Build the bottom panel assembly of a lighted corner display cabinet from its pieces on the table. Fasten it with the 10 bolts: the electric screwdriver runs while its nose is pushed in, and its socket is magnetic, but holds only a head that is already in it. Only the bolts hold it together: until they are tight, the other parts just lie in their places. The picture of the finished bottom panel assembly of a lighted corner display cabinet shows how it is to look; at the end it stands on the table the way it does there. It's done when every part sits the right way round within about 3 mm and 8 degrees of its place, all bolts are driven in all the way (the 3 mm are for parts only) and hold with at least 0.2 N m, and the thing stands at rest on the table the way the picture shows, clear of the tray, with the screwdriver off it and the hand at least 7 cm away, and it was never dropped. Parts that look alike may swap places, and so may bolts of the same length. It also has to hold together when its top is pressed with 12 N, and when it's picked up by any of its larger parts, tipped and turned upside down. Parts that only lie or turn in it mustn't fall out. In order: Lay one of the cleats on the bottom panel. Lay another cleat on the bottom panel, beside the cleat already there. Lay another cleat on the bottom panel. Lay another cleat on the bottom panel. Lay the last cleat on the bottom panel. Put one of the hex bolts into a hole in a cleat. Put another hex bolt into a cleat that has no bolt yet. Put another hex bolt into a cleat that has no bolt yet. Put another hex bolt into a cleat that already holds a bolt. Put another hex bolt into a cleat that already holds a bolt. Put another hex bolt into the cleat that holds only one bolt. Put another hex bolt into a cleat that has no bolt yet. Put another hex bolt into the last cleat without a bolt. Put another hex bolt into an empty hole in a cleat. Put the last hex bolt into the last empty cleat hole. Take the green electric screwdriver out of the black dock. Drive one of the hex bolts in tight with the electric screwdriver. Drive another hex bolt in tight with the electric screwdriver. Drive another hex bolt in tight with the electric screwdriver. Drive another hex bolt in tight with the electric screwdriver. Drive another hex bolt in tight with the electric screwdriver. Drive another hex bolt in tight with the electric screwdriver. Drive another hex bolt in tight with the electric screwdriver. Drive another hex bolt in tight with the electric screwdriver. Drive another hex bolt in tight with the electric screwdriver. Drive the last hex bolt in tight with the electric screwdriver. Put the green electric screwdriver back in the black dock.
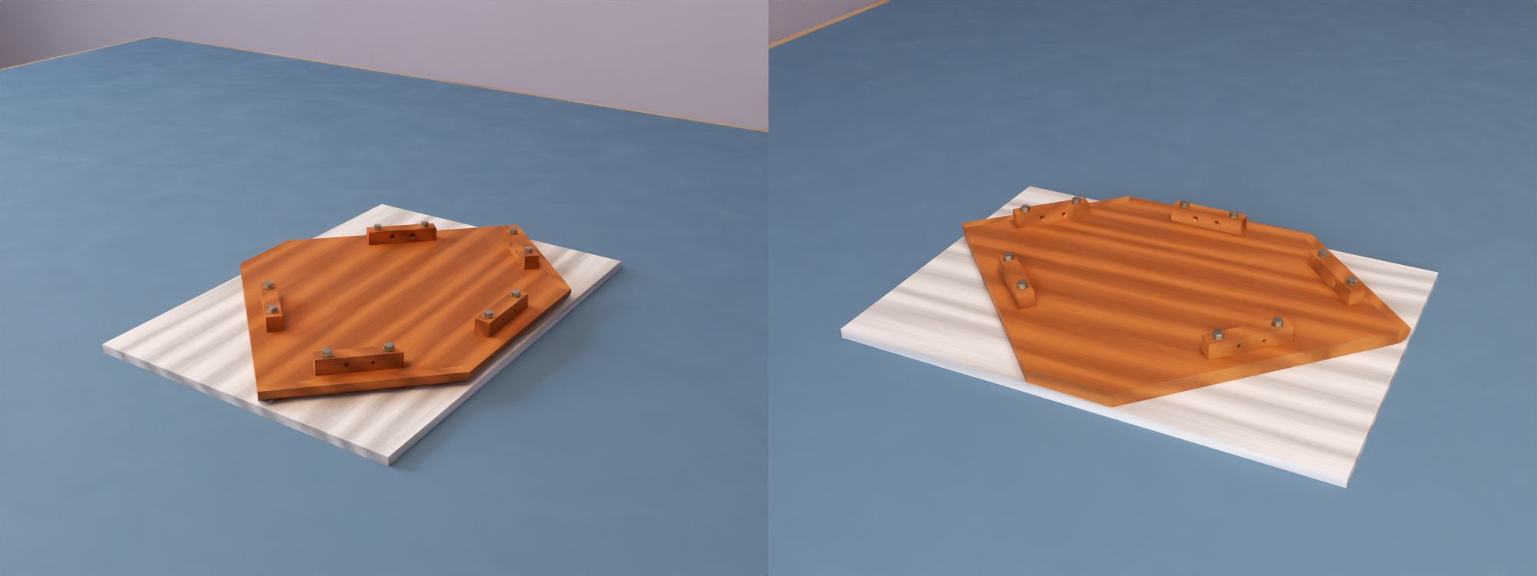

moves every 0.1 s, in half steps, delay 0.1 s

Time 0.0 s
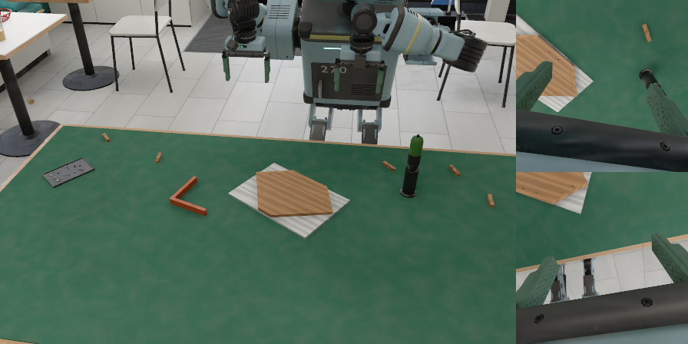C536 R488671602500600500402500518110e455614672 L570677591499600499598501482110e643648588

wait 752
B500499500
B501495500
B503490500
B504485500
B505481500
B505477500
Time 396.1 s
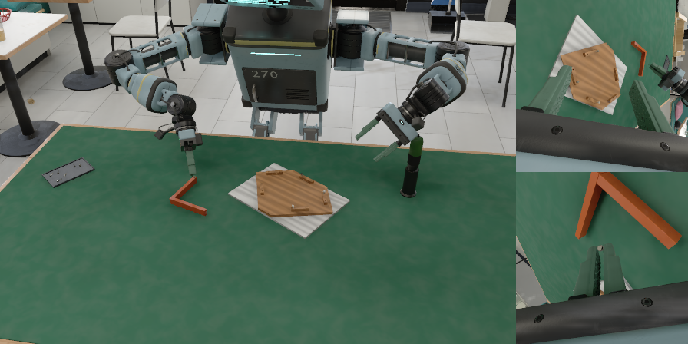C536 R446732565515575435480566572006e380680649 L569695538424562480436433538069e646666617

R597498469492478525500e566500414
R597498469492478525500
R600500468494478525500
R600504468494480525500e587496422
R598498465494480525500
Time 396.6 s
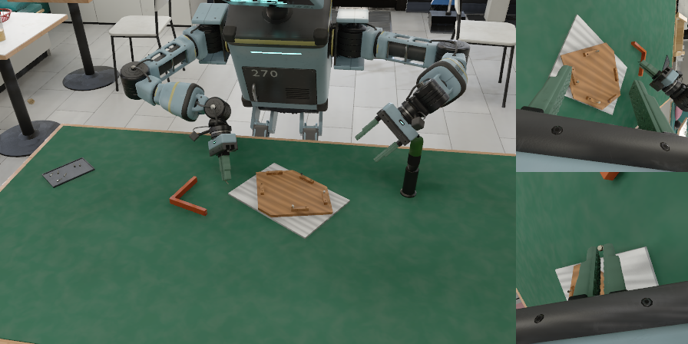C536 R473731555510574433450562560006e399681626 L569695538424562480436433538069e646666618

R596498467494478525500e593486441
R598498467494478525500
R597502469494480525500e602488454
R599502470494480525500
R597500469496478526500e607488470
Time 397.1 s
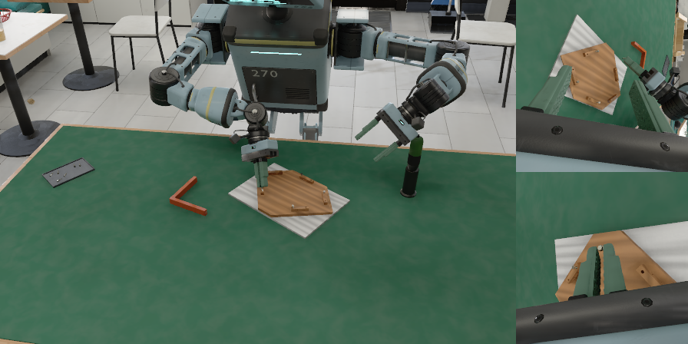C536 R500732546506572431425549545006e426678609 L569695538424562480436433538069e646666617

R597502471497480524500
R590506473495482522500
R573514478496484520500e587500495
R553518483498488514500
R530522490500492508500
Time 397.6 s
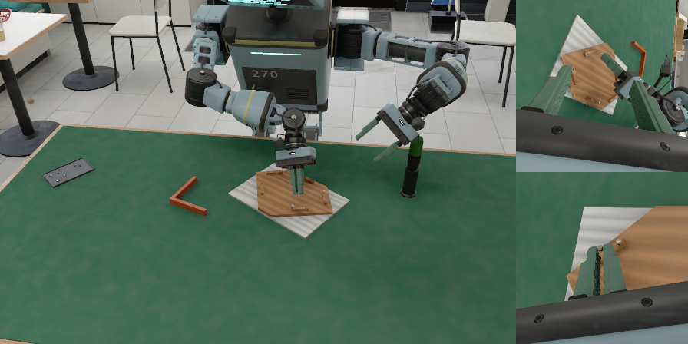C536 R525733538502570429409531529006e454677604 L569695538424562480436433538069e646666617

R514522496499496504500
R504518499
R502512501
hold
hold
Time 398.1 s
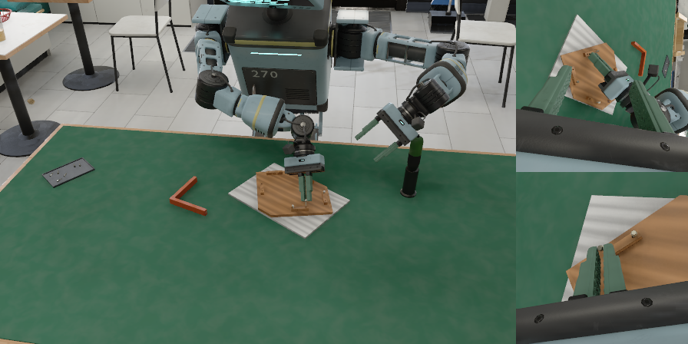C536 R530738537502570429407528525006e460680605 L569695538424561480436433538069e646666617

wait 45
R500502500
R500504500
R499506502
R499506502
R500508500
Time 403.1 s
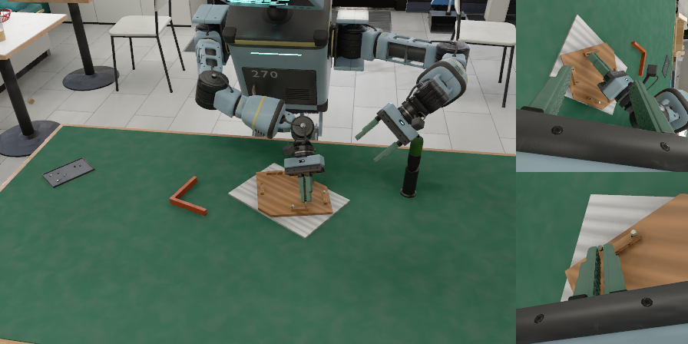C536 R530739537502570429407528525006e460680605 L569695538424561480436433538069e646666617

R500508500
R500506500
hold
hold
hold
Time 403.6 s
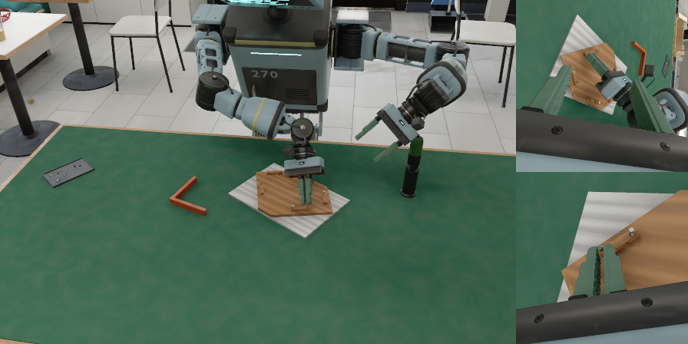C536 R529740537502570429407528525006e460681605 L569695538424561480436433538069e646666617

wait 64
R500504500
R500508500
R500510500
R500510500500500500514
R500506500500500500509
hold
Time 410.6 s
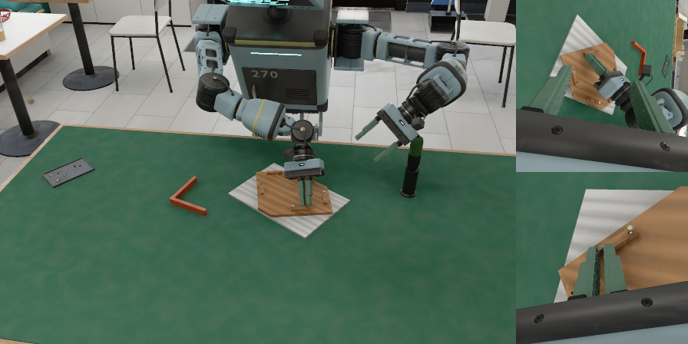C536 R529742537502570429407528525014e460682605 L569695538424561480436433538069e646666617

hold
hold
R499494502
R498486506502500501500e495484496
R488478511504500501500
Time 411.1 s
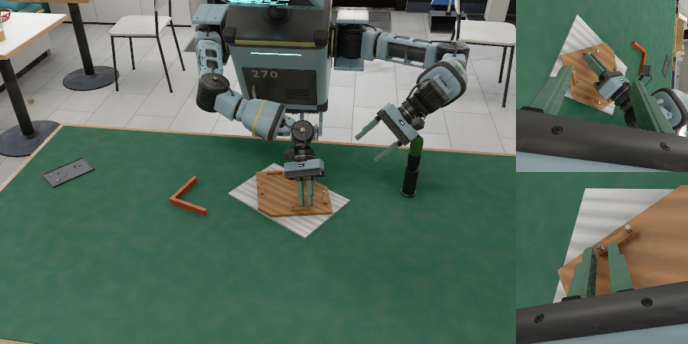C536 R530742537502570429407528525015e460682605 L569695538424561480436433538069e646666617

R476472516505498504500
R456474522508496507500
R432482530515494513500e438466498
R415488533520492517500
R404494533522492517500e420468507
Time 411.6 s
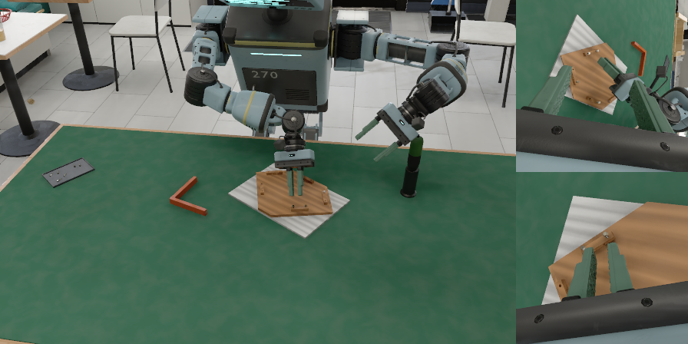C536 R522736542501574433406523524015e450675604 L569695538424561480436433538069e646667617

R400500534524490516500
R398500534524490516500e422472516
R398500534524490516500
R399498536524490516500
R399498536526490516500e433476528
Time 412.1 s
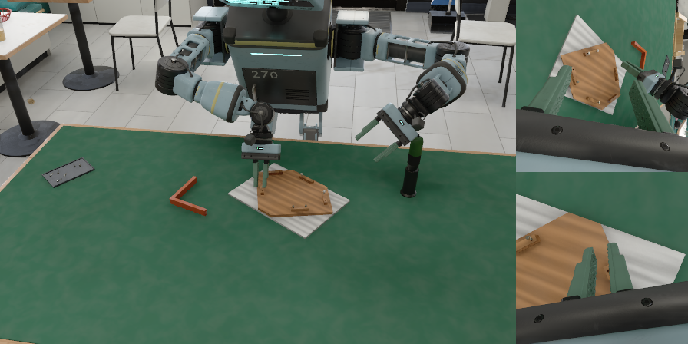C536 R496735551494586449402504518015e428667608 L569695538424561480436433538069e646667617

R397498536527488514500
R399500536525488514500
R397502537525488514500e440484534
R397498536526488512500
R395498535528490513500
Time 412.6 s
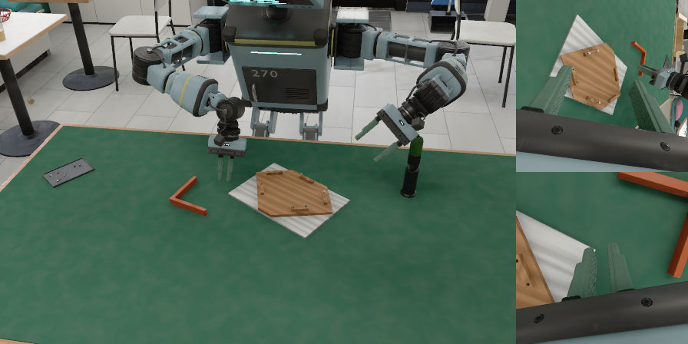C536 R465734562485594471401486504015e410662617 L569695538424561480436433538069e646666617

R396496531526488512500e453486538
R396502533526488512500
R400502534526488510500
R399504536528488511500e464496535
R397502536526488510500
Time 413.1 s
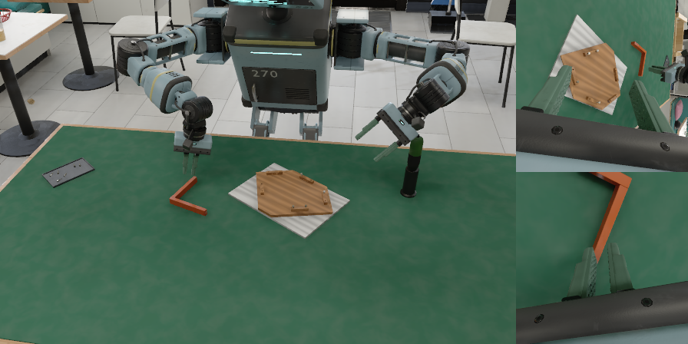C536 R440734571478597490403477490015e396660628 L569695538424561480436433538069e646666618

R399504536527488508500
R398506534527490508500
R400502532527488506500e479498527
R400500534527488506500 Le500506500
R400500534527488506503e483500522
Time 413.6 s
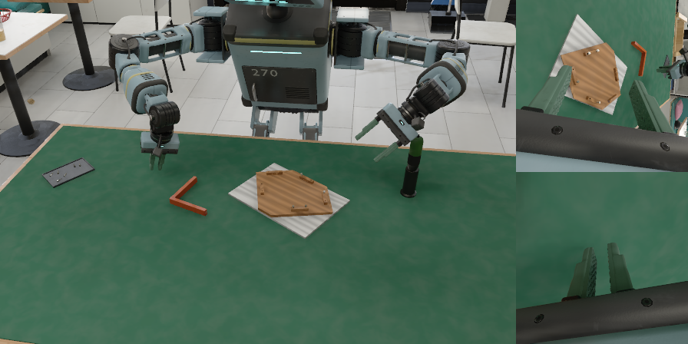C536 R409735581471595514407476471015e388660637 L569695538424562480436433538069e646665618

R398506538527488506500
R399500536525490506497
R400506539528490504500e490504514
R401504537528488504500 Le500498500
R402500535528490504500
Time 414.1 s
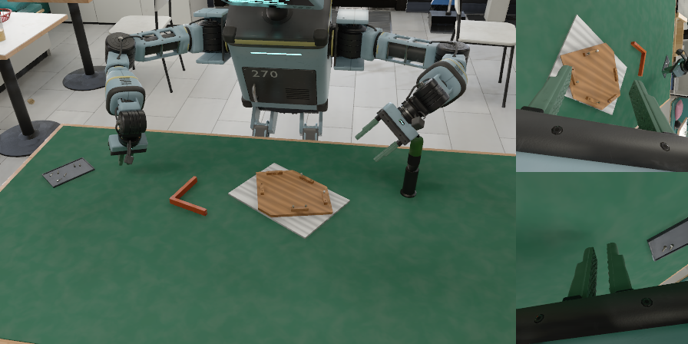C536 R381736591464587534412481455014e383661643 L569695538424561480436433538069e646667617

R401502530529490502500
R402510535529490502500
R404508533527490502500
R412510529525492501500
R424514523522492503500
